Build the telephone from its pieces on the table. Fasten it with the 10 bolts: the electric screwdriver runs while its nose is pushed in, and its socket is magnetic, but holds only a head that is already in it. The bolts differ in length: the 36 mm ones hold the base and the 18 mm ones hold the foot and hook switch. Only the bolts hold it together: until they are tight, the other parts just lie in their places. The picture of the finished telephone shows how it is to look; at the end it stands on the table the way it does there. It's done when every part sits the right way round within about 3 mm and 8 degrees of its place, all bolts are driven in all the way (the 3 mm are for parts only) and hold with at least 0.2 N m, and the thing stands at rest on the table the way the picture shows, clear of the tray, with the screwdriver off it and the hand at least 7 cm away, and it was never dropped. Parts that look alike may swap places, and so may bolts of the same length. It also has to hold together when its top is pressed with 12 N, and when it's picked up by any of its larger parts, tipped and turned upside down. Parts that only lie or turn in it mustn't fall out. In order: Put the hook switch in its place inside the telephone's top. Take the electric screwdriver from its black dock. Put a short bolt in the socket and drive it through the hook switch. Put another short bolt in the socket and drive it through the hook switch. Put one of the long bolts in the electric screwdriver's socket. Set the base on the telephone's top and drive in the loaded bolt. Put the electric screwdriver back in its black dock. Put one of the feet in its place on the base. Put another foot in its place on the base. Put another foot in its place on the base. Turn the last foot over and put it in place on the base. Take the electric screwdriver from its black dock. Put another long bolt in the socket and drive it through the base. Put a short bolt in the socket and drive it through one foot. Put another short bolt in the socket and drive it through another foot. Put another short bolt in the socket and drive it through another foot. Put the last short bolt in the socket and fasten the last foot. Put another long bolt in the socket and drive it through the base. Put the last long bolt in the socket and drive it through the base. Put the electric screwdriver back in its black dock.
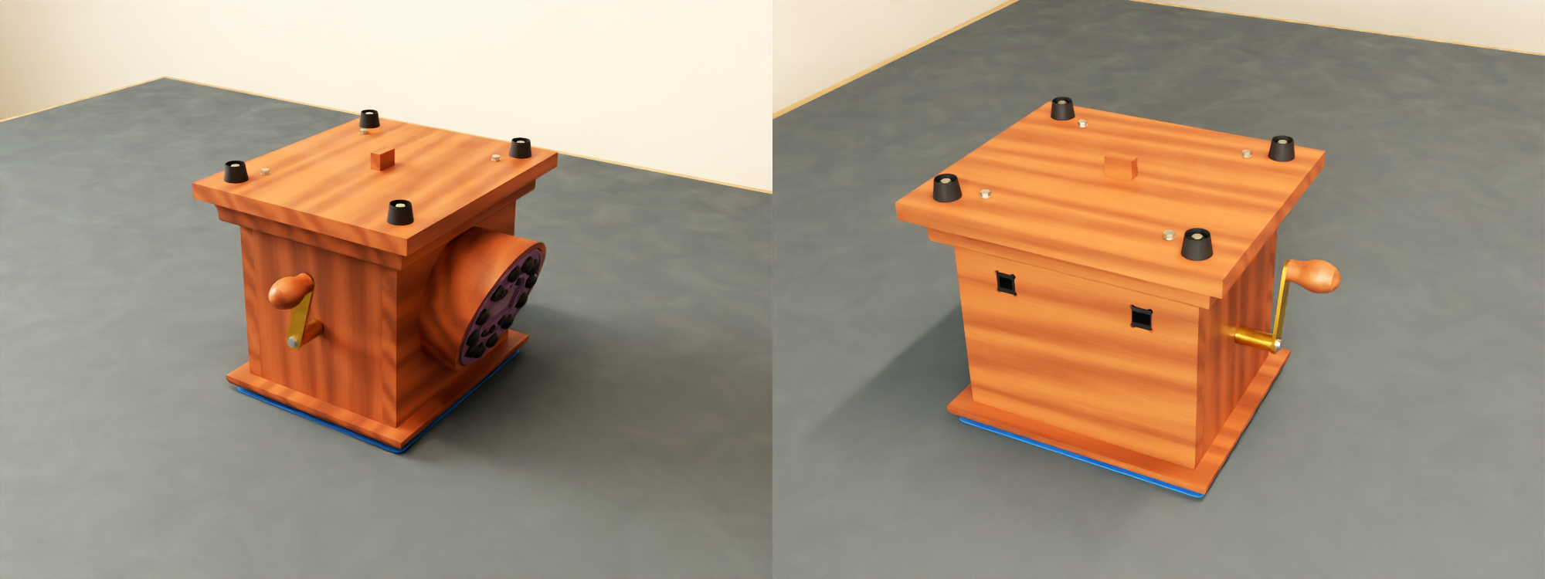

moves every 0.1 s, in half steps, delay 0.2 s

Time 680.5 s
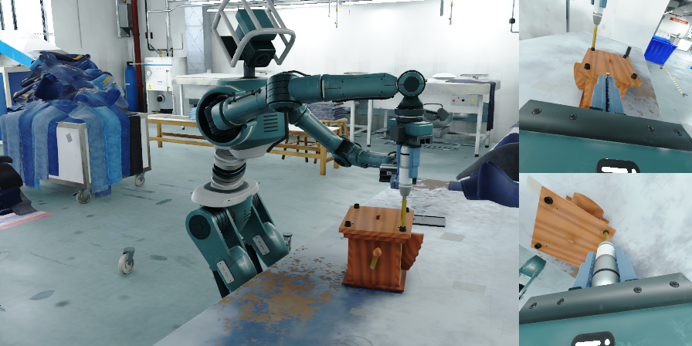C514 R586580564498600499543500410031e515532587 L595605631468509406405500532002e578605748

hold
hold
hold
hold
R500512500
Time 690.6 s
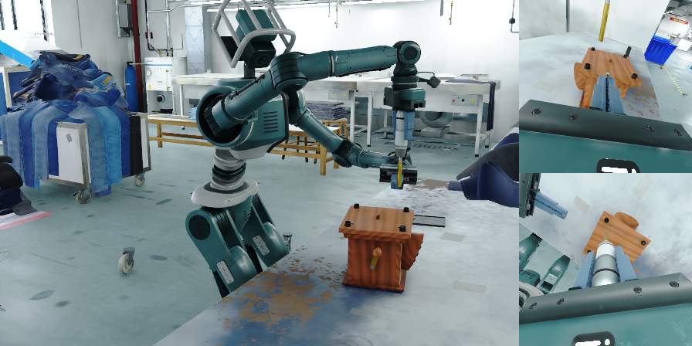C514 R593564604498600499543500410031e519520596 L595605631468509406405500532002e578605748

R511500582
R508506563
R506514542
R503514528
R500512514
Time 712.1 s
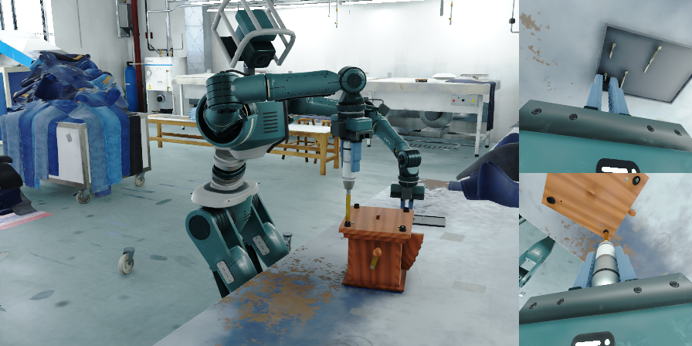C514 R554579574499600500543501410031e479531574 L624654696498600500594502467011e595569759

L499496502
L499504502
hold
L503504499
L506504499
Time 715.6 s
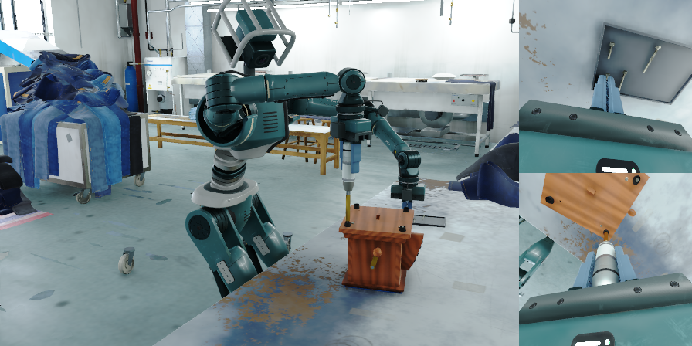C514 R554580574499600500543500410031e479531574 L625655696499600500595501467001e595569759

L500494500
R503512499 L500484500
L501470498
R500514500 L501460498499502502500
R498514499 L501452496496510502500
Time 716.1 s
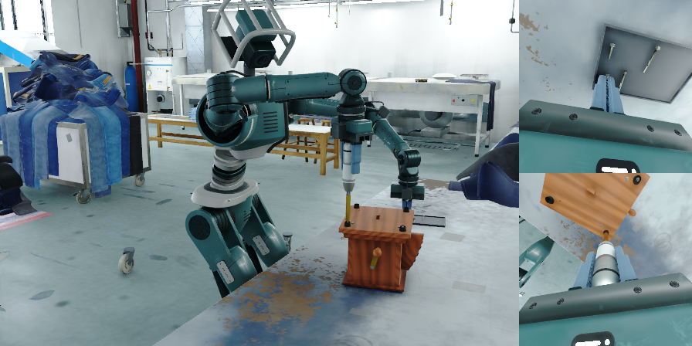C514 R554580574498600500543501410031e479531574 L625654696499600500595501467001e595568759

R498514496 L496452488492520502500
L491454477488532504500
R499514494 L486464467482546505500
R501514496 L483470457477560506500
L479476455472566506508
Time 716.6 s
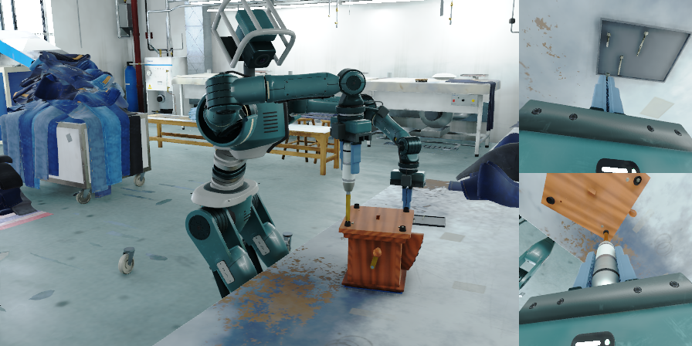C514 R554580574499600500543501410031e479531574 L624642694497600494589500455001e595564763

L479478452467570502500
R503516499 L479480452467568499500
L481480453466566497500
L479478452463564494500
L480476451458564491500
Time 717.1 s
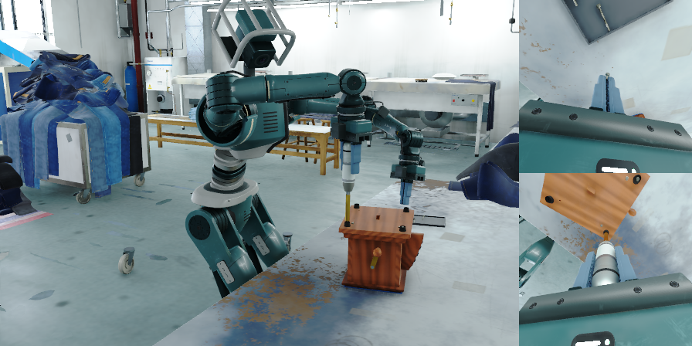C514 R554580574498600500543501410031e479531574 L618635682485595474550485415002e595566764

L480476451456564487500
L478474450455564484500
L478472447451560479500
L478472447448556477500
L479474448447554474500
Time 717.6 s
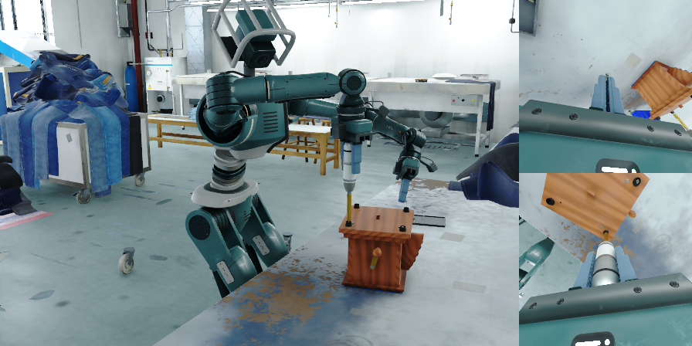C514 R554580574499600500543500410031e479531574 L611628670472584453494450414002e594572763

L479472448445550471500
R499518497 L478470447443546467500
L478470447442542464500
R498518499 L479470445442538461500
L481472446441532458500
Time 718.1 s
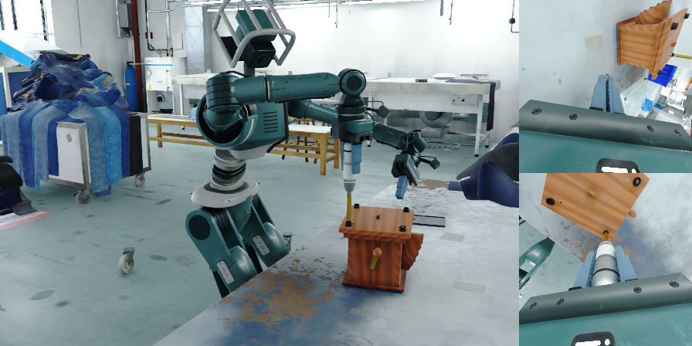C514 R554580574500600500543500410031e479531574 L605620657463564432446426460002e592581761

L481472446441526456500
L481472446442520454500
L482470447443514452500
R499518494 L482470447442510450500
L484472451448506451500
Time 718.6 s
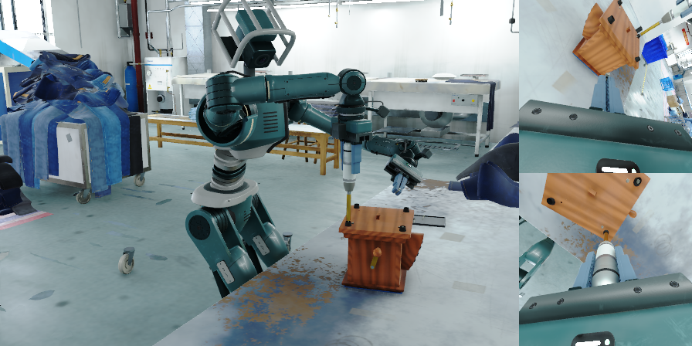C514 R554580574499600500543501410031e479531574 L599613644462538416417447514002e587593756

R499520497 L486476460457502460500
L491480467466500468500
L494488479478500478500
L499496487489500488500
L500500493493500496500
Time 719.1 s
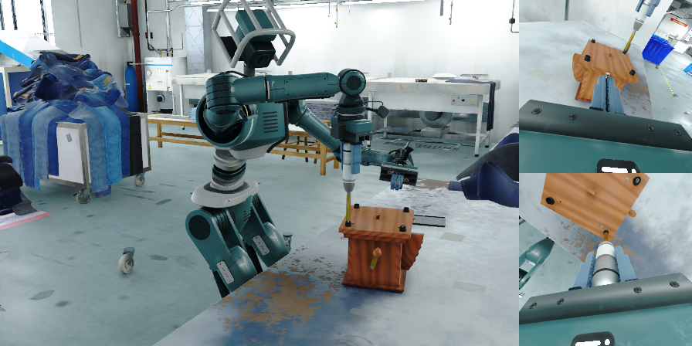C514 R554580574499600500543500410031e479531574 L595606633467513406406493532002e579604749

hold
hold
R499522497
hold
hold
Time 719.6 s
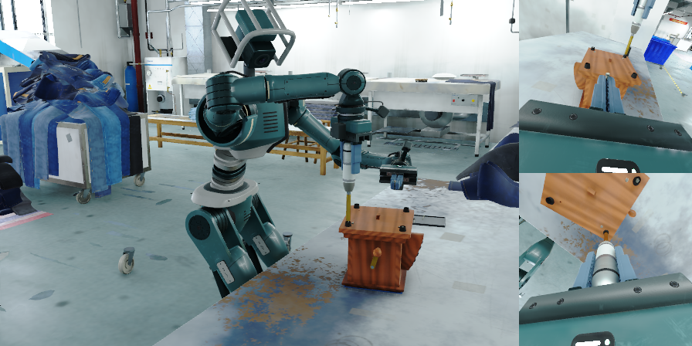C514 R554580574499600500543500410031e479531574 L595606631468509406405500532002e578606748

hold
R498524496
hold
hold
hold
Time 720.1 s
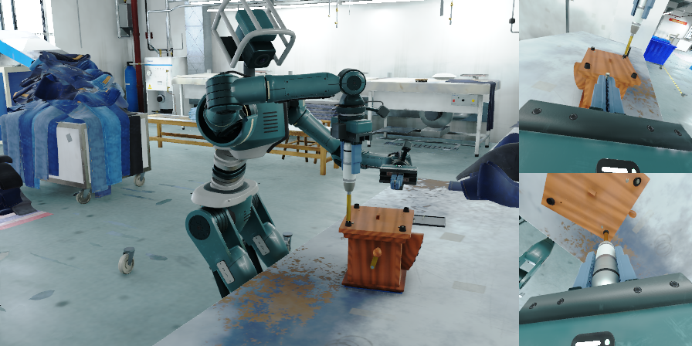C514 R554580574500600500543501410031e479531574 L595606631468509406405500532002e578606748

R501524496
hold
hold
hold
hold
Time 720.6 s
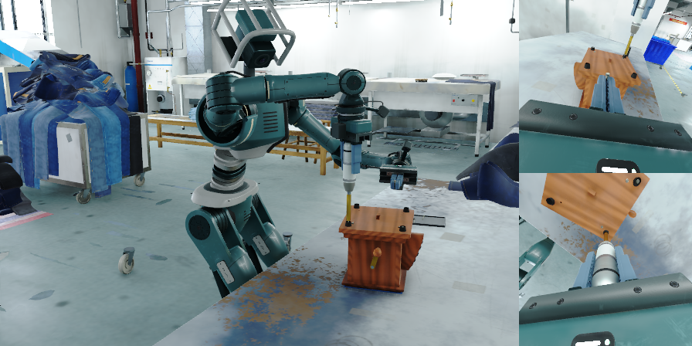C514 R554580574499600500543500410031e479531574 L595606631468509406405500532002e578606748

hold
hold
hold
hold
hold
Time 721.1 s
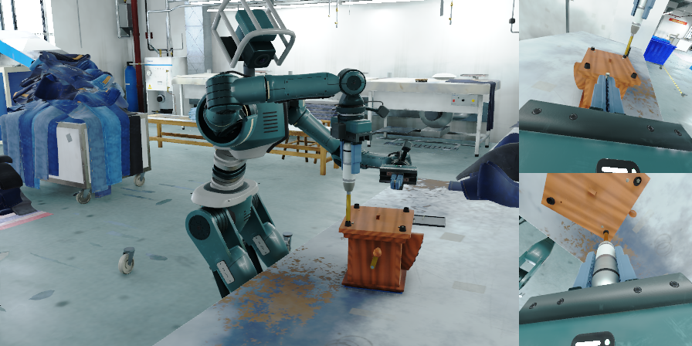C514 R554580574499600500543501410031e479531574 L595606632468509406405500532002e578606748

hold
hold
hold
hold
hold
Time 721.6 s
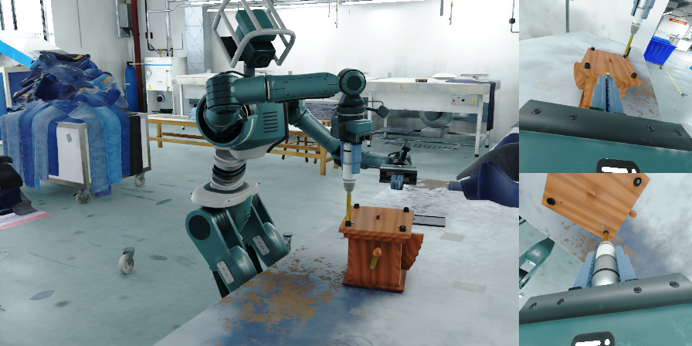C514 R554580574500600500543500410031e479531574 L595606632468509406405500532002e578606748

hold
hold
hold
hold
hold
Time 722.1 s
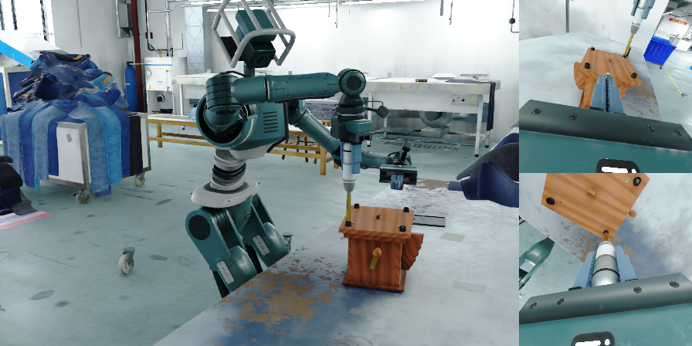C514 R554580574499600500543500410031e479531574 L595606631468509406405500532002e578606748

hold
hold
hold
hold
hold
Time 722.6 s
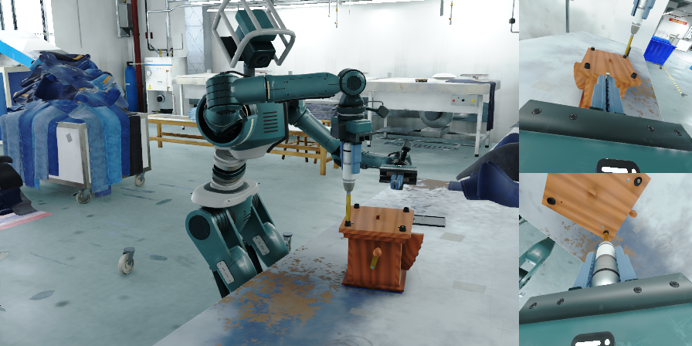C514 R554580574500600500543500410031e479531574 L595606632468509406405500532002e578606748

hold
hold
hold
hold
hold
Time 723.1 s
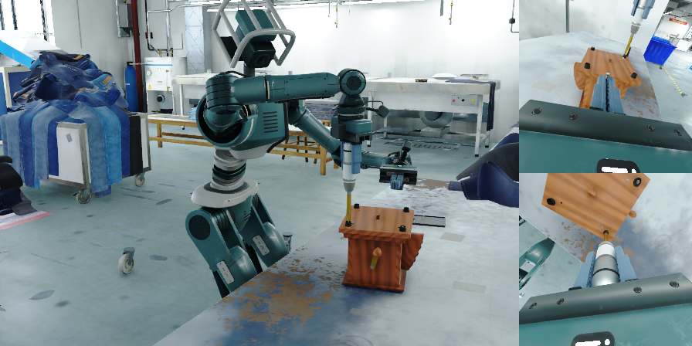C514 R554580574500600500543500410031e479532574 L595606632468509406405500532002e578606748

hold
hold
hold
hold
hold
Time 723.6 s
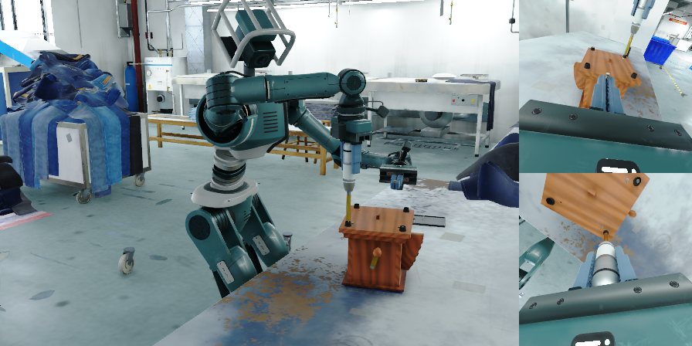C514 R554580574499600500543500410031e479531574 L595606631468509406405500532002e578606748

hold
hold
hold
hold
hold
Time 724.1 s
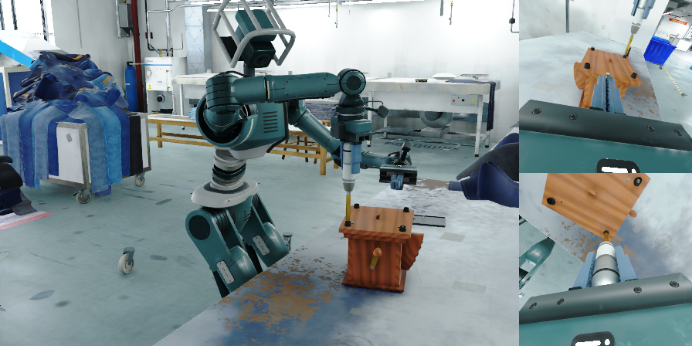C514 R554580575500600501543501410031e479531574 L595606632468509406405500532002e578606748

hold
hold
hold
hold
hold
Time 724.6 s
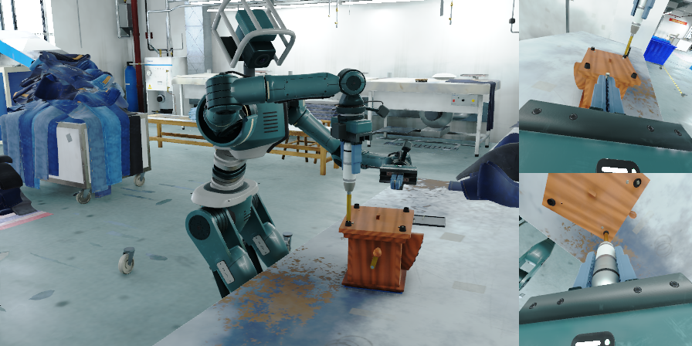C514 R554580574500600501543500410031e479532573 L595606632468509406405500532002e578606748

hold
hold
hold
hold
hold
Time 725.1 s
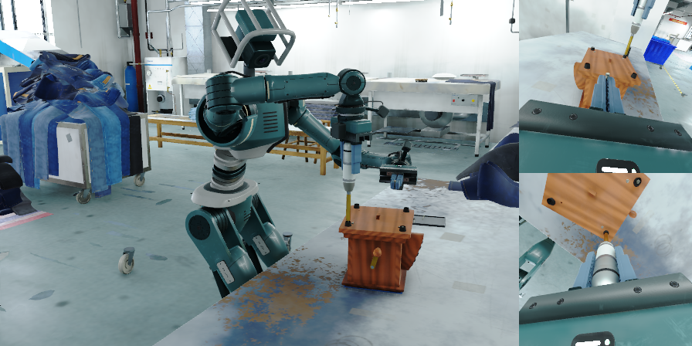C514 R554580575500600501543501410031e479532574 L595606631468509406405500532002e578606748

hold
hold
hold
hold
hold
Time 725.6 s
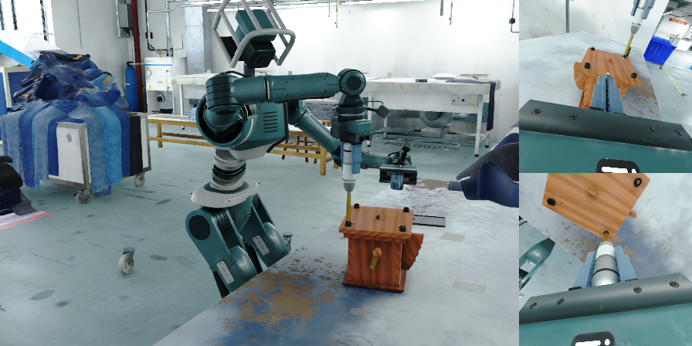C514 R554580574500600501543501410031e479532573 L595606632468509406405500532002e578606748

hold
hold
hold
hold
hold
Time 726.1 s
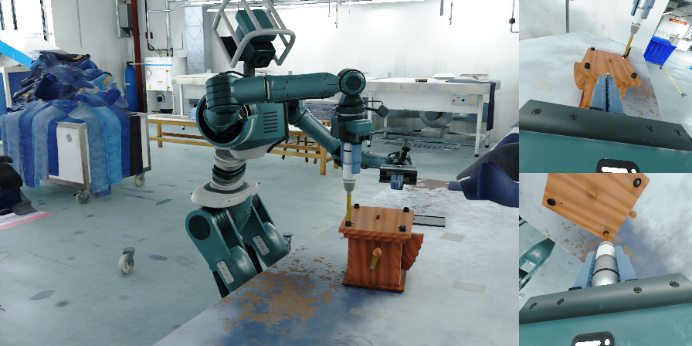C514 R554580574500600501543500410031e479532573 L595606631468509406405500532002e578606748

hold
hold
hold
hold
hold
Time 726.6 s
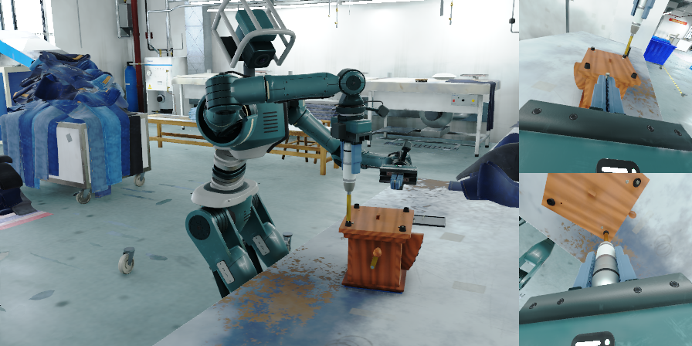C514 R554580574500600500543500410031e479532573 L595606631468509406405500532002e578606748

hold
hold
R498526496
R499524494
hold
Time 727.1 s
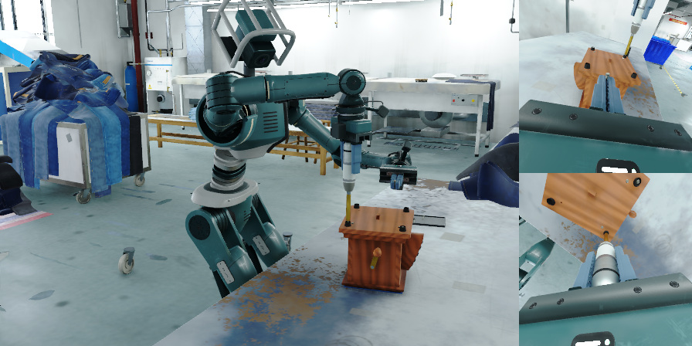C514 R554580575500600501543501410031e479532574 L595606632468509406405500532002e578606748

hold
hold
hold
hold
hold
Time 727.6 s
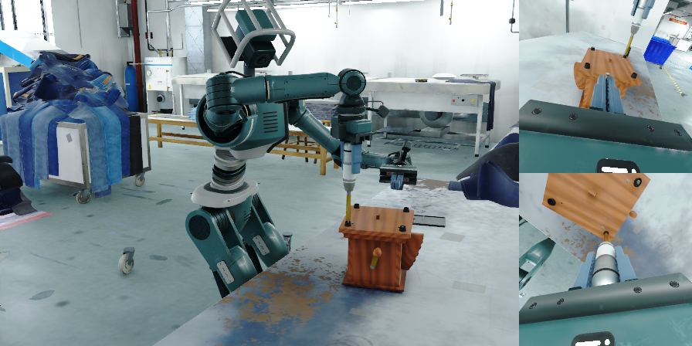C514 R554580574500600501543501410031e479532573 L595606631468509406405500532002e578606748

hold
hold
hold
hold
hold
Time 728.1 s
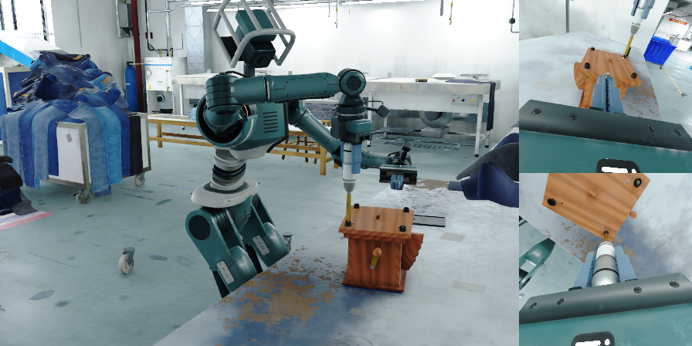C514 R554580575500600501543500410031e479532573 L595606632468509406405500532002e578606748

hold
hold
hold
hold
hold
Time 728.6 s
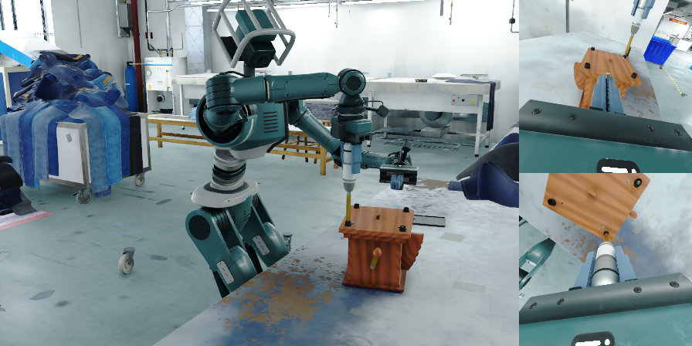C514 R554580575500600501543501410031e479532573 L595606632468509406405500532002e578606748

hold
hold
hold
hold
hold
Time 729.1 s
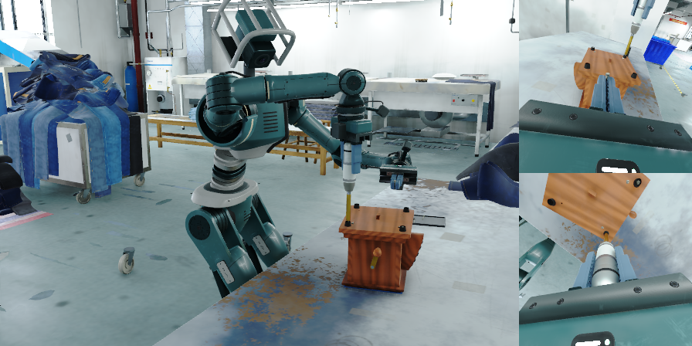C514 R554580575500600501543501410031e479532573 L595606631468509406405500532002e578606748

hold
hold
hold
hold
hold
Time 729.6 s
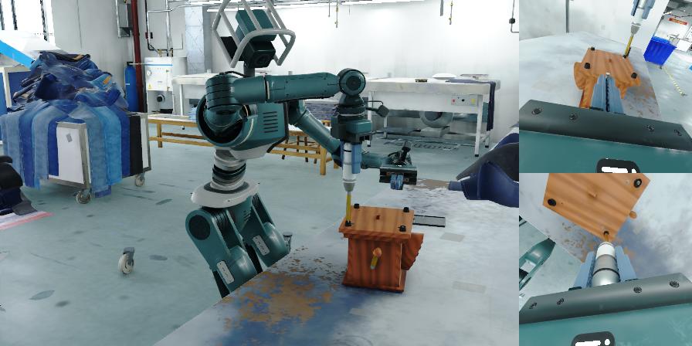C514 R554580575500600501543501410031e479532573 L595606632468509406405500532002e578606748

hold
hold
hold
hold
hold
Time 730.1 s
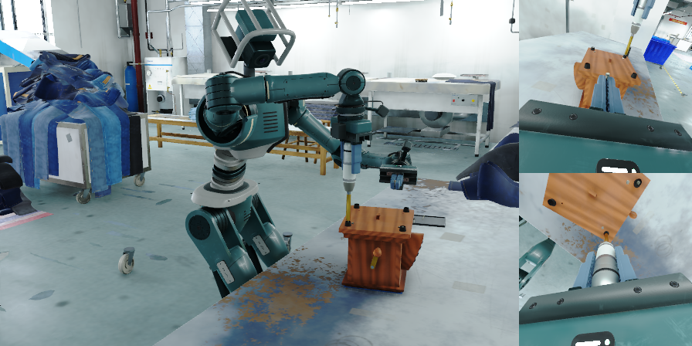C514 R554580575500600501543501410031e479532573 L595606632468509406405500532002e578606748

hold
hold
hold
hold
hold
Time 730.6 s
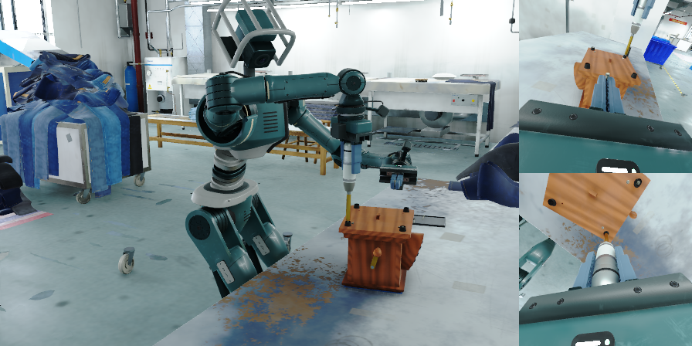C514 R554580575500600501543501410031e479532573 L595606631468509406405500532002e578606748

hold
hold
hold
hold
hold
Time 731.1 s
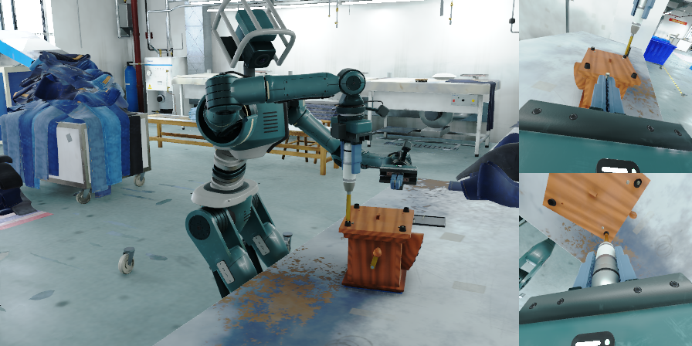C514 R554580575500600501543501410031e479532573 L595606631468509406405500532002e578606748

hold
hold
hold
hold
hold
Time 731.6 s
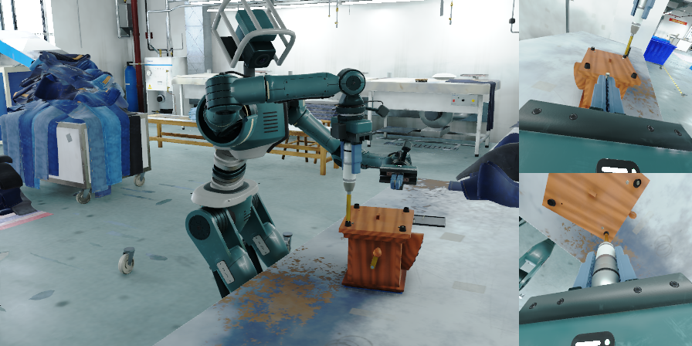C514 R555580575500600501543501410031e479532573 L595606632468509406405500532002e578606748

hold
hold
hold
hold
hold
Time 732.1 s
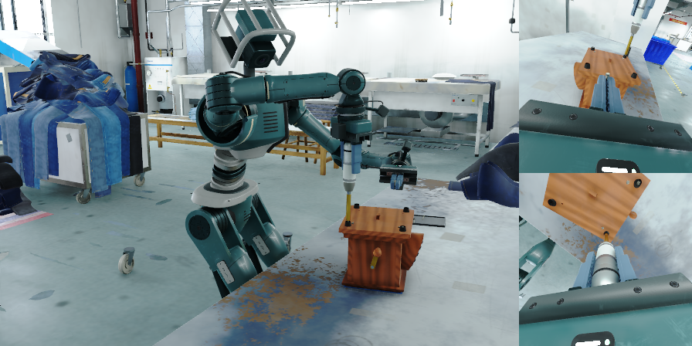C514 R555580575501600501543501410031e478532573 L595606632468509406405500532002e578606748

R497520493
R496516495
R496514495
R496510495
R496504495
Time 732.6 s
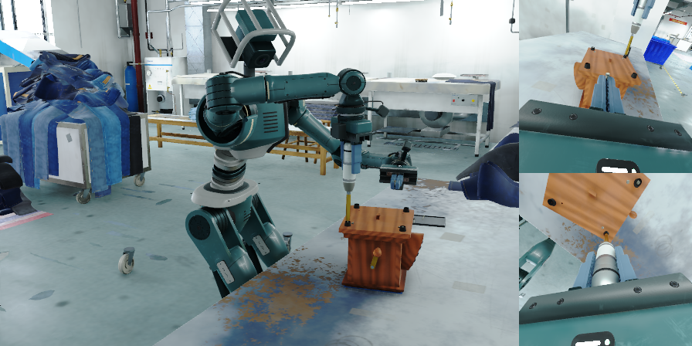C514 R554580575500600501543501410031e479532573 L595606631468509406405500532002e578606748

R498500496
R499500497
R499500497
R499498497
R499496497
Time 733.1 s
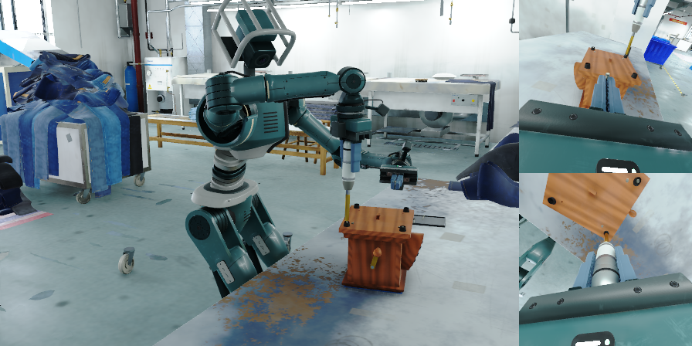C514 R554579574500600501543501410031e478531574 L595606631468509406405500532002e578606748

hold
hold
hold
hold
hold
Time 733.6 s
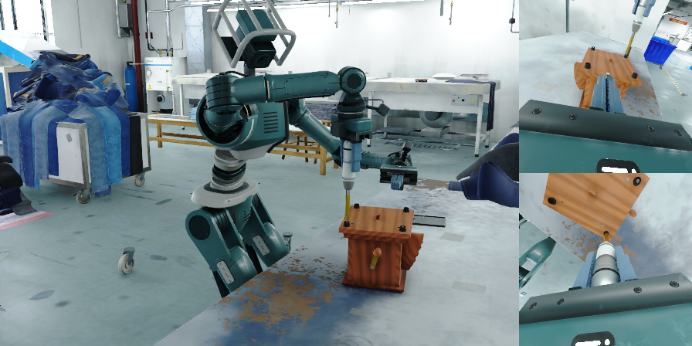C514 R554579574499600502543502410031e479531574 L595606631468509406405500532002e578606748

hold
hold
hold
hold
hold
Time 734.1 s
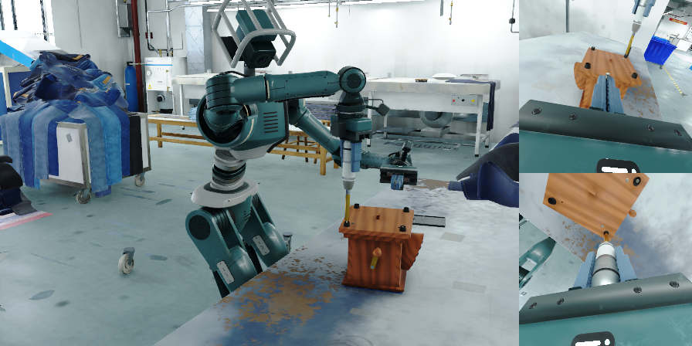C514 R554579574499600501543502410031e479531574 L595606631468509406405500532002e578606748

hold
hold
hold
hold
hold
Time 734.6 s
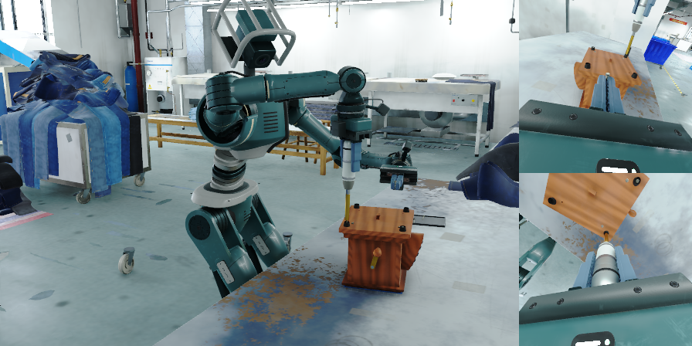C514 R554578574500600501543502410031e478531574 L595606631468509406405500532002e578606748

hold
hold
hold
hold
hold
